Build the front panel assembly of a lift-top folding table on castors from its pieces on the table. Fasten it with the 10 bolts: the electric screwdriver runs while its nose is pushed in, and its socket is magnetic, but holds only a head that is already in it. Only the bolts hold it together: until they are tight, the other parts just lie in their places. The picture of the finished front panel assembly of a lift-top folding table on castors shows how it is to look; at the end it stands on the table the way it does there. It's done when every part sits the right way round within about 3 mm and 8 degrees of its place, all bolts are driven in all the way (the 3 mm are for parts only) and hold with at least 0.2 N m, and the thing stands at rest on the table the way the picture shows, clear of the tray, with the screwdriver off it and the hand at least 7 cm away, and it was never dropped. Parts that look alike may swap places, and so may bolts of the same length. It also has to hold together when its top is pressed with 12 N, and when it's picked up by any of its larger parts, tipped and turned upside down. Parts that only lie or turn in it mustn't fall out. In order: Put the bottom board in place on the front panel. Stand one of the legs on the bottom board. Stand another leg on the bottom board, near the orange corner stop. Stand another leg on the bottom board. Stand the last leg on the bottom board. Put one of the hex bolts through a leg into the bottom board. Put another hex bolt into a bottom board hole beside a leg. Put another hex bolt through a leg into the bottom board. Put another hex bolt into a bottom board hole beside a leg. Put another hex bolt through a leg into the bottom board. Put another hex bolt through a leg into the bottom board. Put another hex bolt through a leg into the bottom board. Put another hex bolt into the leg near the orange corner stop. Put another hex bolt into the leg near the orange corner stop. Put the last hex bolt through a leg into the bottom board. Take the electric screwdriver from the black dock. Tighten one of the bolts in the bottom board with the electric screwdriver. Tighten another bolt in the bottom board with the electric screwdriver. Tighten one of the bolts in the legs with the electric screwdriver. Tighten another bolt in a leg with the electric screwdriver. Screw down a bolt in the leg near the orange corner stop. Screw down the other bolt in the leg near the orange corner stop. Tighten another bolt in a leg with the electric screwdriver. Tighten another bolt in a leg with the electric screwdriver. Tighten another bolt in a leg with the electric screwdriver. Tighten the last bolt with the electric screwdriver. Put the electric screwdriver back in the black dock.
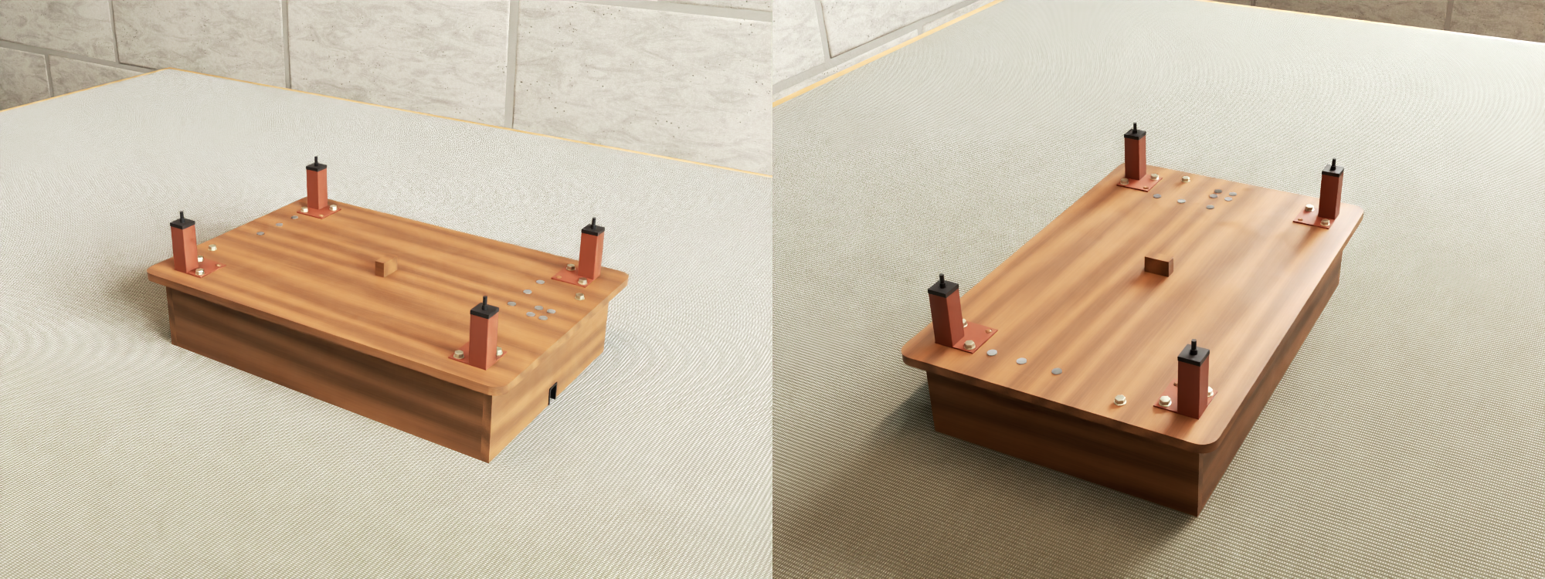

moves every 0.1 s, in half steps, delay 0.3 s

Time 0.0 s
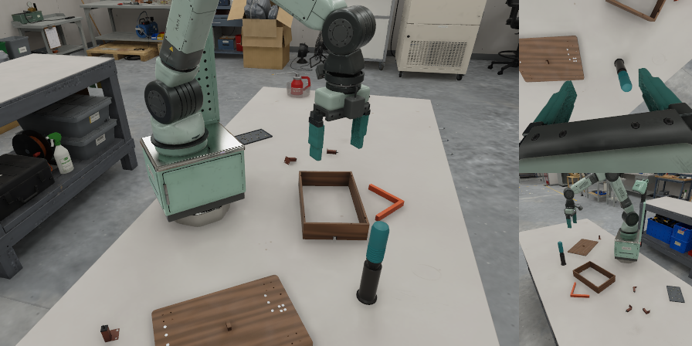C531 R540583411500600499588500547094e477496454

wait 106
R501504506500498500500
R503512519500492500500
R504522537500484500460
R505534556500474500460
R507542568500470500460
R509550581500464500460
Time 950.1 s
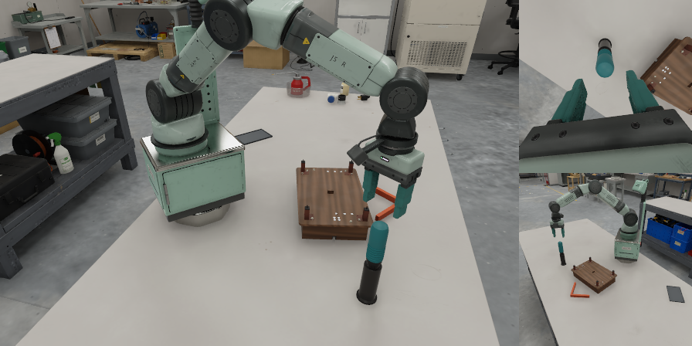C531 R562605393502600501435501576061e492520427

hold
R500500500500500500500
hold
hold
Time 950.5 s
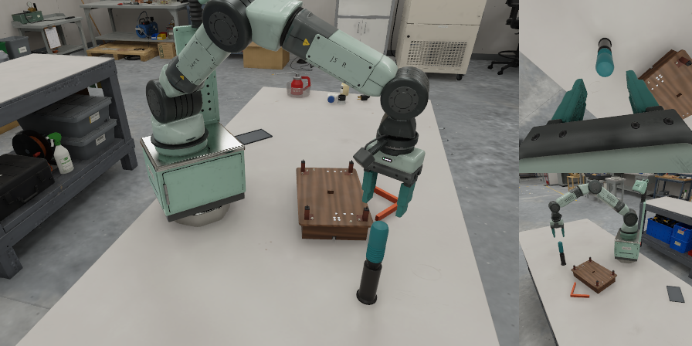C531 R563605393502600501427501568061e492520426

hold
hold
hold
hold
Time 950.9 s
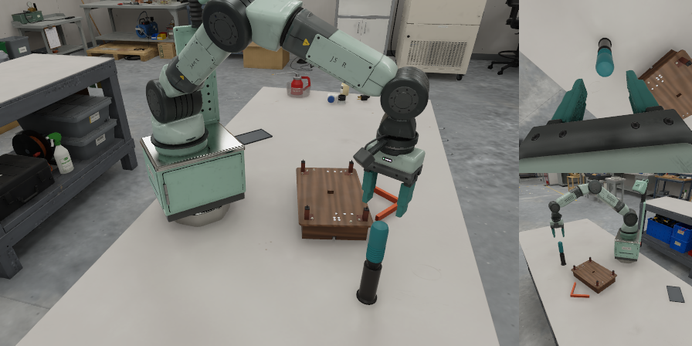C531 R563605393502600501426501568061e492520426

hold
hold
hold
hold
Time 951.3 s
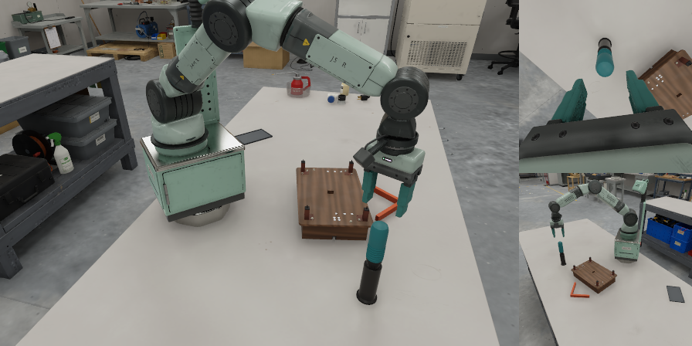C531 R563605393502600501426501568061e492520426

done
